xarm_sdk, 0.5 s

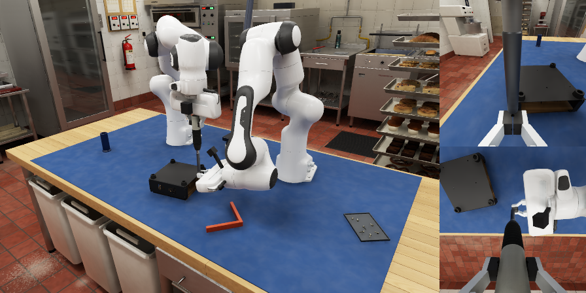R 493 187 352, 0 -1 -100, -1 100 -1, 30. L 490 197 150, 17 -97 -17, -98 -17 0, 1. Camera 1257 891 717, -72 -57 -40, -61 79 -3
right.set_servo_cartesian([493.2, 187.5, 352.1, -179.6, -0.1, -179.7])
right.set_gripper_position(320)
left.set_servo_cartesian([489.6, 196.9, 150.1, 179.5, -80.3, -79.5])
left.set_gripper_position(11)

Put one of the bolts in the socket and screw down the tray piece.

right.set_servo_cartesian([493.2, 187.5, 352.4, -179.6, -0.1, -179.7])
right.set_gripper_position(0)
left.set_gripper_position(139)
